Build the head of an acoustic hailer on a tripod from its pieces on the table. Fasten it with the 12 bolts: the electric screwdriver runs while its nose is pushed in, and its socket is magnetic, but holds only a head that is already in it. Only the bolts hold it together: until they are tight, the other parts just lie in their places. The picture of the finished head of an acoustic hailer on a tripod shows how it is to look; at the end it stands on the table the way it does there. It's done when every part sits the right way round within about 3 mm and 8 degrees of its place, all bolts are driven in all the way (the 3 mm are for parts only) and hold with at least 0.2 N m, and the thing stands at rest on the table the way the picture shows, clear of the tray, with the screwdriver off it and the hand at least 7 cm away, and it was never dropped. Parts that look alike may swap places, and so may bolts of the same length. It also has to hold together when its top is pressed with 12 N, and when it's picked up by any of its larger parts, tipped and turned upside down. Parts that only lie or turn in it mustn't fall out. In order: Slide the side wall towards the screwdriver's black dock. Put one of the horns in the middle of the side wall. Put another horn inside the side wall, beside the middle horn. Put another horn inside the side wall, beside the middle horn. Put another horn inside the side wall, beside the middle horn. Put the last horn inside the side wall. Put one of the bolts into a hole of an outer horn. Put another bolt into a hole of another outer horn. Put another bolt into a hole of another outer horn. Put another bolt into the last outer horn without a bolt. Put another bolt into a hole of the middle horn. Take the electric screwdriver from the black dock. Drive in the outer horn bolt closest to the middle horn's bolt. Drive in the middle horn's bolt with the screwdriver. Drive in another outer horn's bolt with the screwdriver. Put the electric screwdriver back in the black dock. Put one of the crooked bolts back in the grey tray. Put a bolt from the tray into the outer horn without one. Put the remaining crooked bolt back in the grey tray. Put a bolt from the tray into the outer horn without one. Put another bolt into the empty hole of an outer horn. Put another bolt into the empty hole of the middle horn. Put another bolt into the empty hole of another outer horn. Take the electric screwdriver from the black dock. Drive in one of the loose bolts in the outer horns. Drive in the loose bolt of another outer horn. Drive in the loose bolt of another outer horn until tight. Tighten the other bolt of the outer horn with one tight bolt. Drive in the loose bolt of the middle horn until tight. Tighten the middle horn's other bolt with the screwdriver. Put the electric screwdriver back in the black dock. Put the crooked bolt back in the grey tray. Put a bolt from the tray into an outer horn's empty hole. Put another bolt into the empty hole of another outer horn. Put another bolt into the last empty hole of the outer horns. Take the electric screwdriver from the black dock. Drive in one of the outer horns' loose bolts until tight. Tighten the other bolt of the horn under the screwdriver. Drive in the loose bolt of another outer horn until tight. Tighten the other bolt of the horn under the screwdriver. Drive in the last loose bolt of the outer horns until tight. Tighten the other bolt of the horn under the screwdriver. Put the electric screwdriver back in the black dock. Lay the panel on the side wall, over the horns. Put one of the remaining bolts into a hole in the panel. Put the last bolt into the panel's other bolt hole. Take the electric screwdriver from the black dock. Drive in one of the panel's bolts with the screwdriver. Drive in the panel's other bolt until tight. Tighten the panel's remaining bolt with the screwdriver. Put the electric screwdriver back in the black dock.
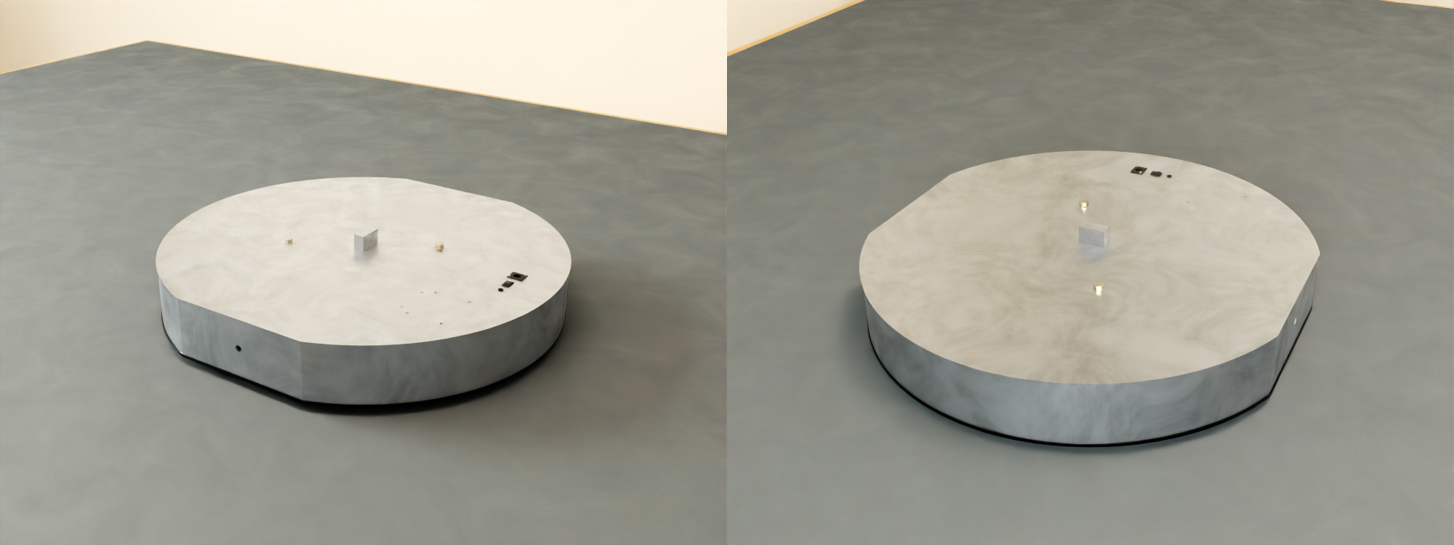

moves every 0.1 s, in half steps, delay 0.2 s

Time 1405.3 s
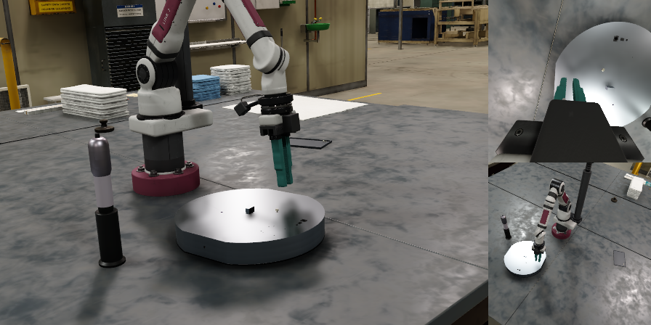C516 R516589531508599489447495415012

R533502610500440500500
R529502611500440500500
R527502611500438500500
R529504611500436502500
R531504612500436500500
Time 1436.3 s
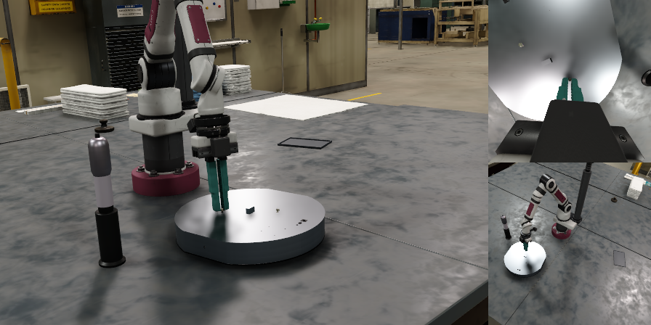C516 R483595510503599488408498461006

hold
R500504498
hold
hold
R500502500
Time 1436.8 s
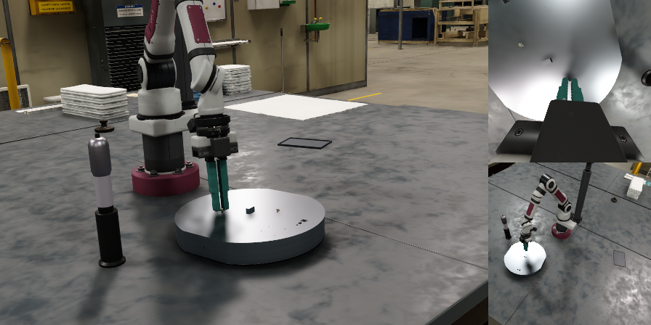C516 R483595510503599488408498461006

hold
R500504502
hold
hold
hold
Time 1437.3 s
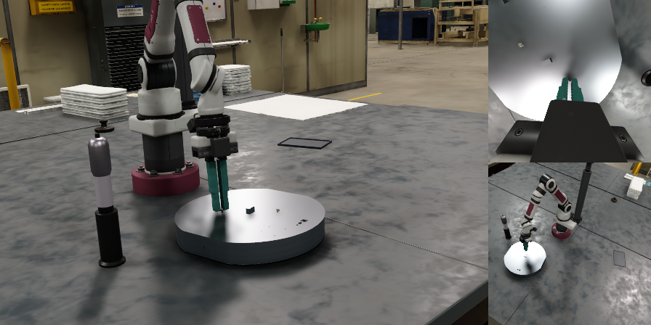C516 R483595510503599488408498461006

hold
hold
hold
R500504500
hold
hold
hold
hold
hold
hold
R500502500
R500500500
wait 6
R500500500500500500506
hold
hold
hold
hold
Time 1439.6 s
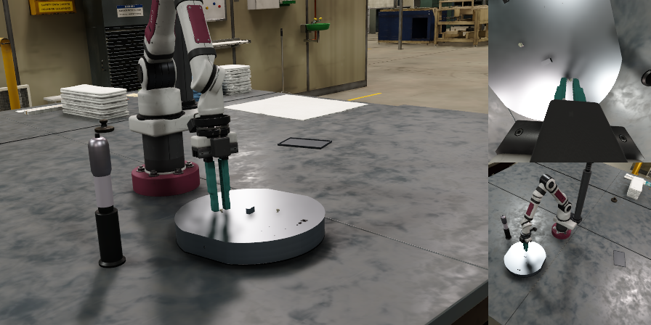C516 R483595510503599488408498461012

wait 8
R500496500
R502480498
R502466494
R504464494
R504472494
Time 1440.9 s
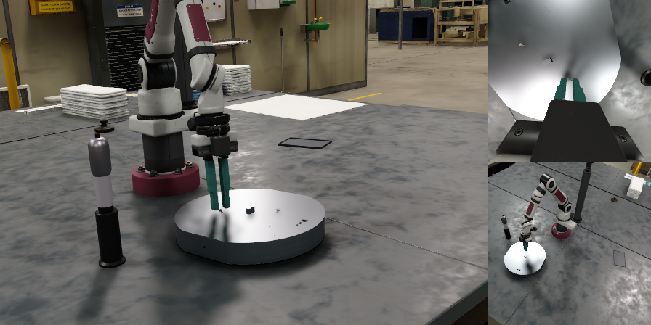C516 R483592510503599488408498461012

hold
R500496498
hold
hold
hold
hold
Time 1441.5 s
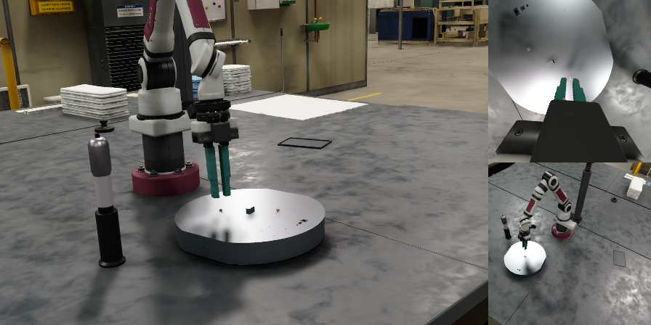C516 R484587508503599488408498461012

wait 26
R486494501502504500500
R468486502502508500500
R442478499504516500500
R422474497504522502523
R406468498506528502500
R398462500506532504540
R396460498508532504540
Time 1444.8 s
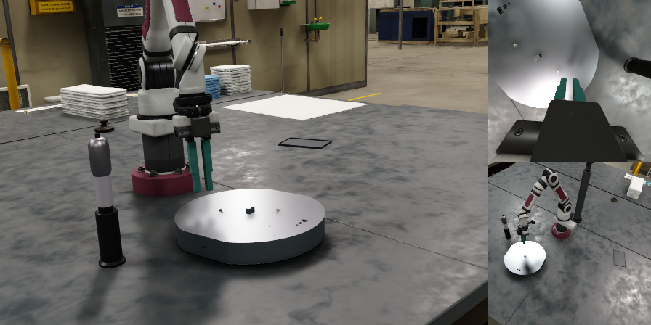C516 R471583508502600491404500473012

R400462498508532504530
R407466489506532504500
R415470483506530506500
R430478472506524506500
R446484463504518504500
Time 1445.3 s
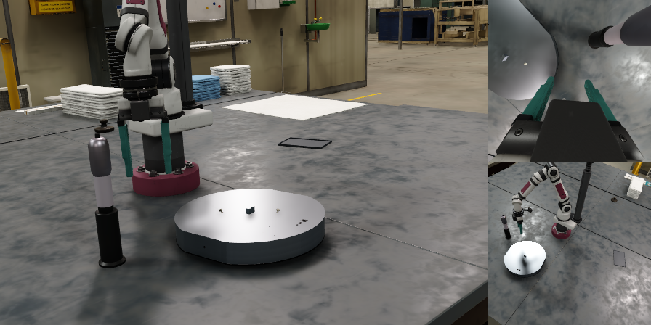C516 R446573507500600496400500501062

R466492462502510502500
R484496467500506502500
R495500480
hold
R500500498
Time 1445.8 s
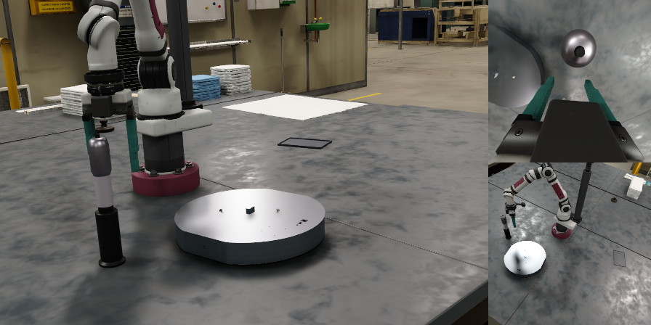C516 R437570498498600499401498512062

hold
hold
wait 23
R497502490500500500497
R496506474
R496510462500500500494
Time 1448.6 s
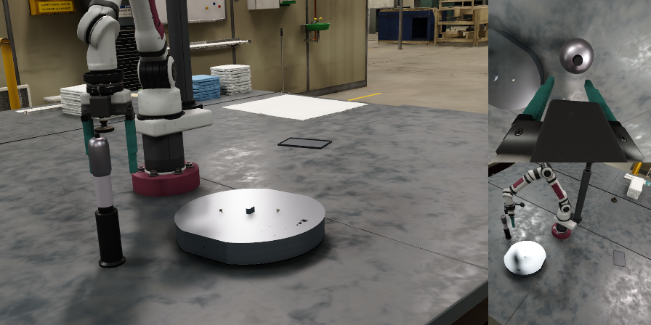C516 R436570497498600499401498512061

R495510456
R493508456
R494504460
R496502466500500500495
R498500472
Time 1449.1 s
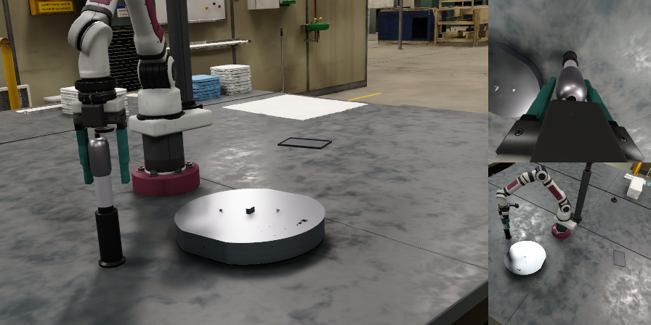C516 R435572487498600500401498512055

R499500482
R499500490
hold
R500500500
hold
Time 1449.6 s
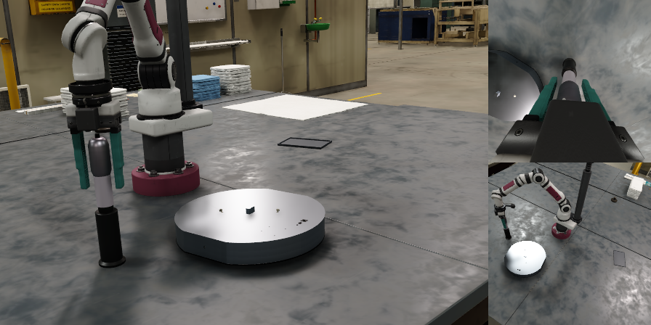C516 R435572483498600500401498512050

R500500500498500500460
R500500500498500500460
R500500500500500500460
R500500500500500500490
R498500500500500502490
R498500500500500502490
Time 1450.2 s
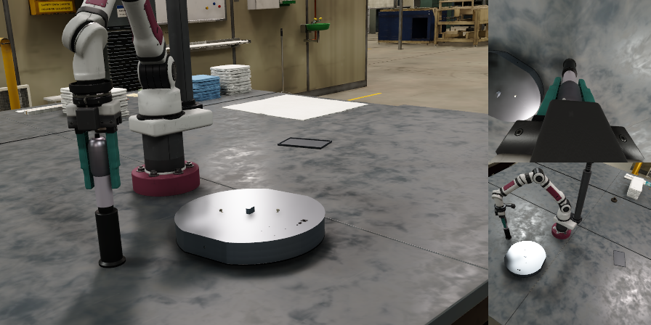C516 R435572483498600499401498513035

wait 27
R498496500
R498480500
R498460498
R500440498
R500432498
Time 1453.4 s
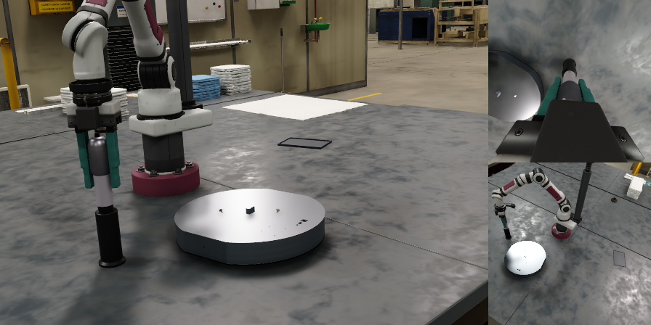C516 R435570483498600499401498513035

R500430498
R500430500
R498432502
R504432504500498500500
R531442510500492500500
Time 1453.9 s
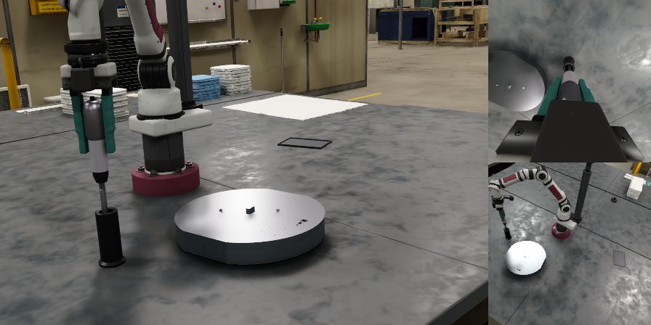C516 R435553483497600499401497513035

R563456518500486500500
R588476525502482500500
R602490526502478498500
R606500528502476498500
R606504528500474498500
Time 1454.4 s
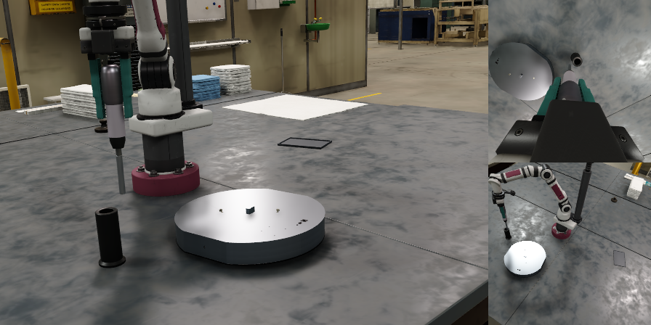C516 R448542487497600499400497502035

R604510528500474498500
R604510530500474498500
R604510532500474498500
R604508532502474498500
R608510530502474498500
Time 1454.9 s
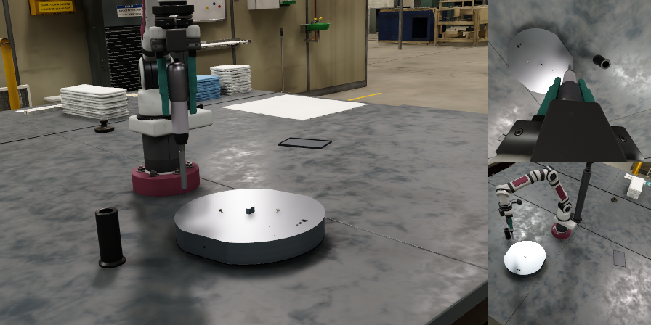C516 R474544494497600498402497480035

R608512528500474498500
R604514526500476498500
R591516523500480498500
R575522520500484498500
R559528517500488498500
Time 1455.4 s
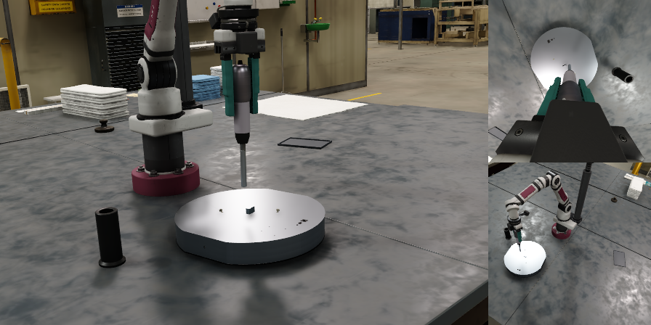C516 R500547501497600498409497459035

R537528510502492498500
R518524505502494498500
R506514502
R502506500
hold
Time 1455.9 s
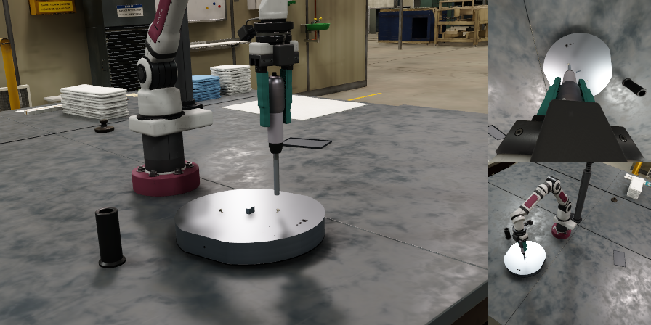C516 R511553504498600498413498451035

hold
hold
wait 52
R498508502
R494528506
R492536508
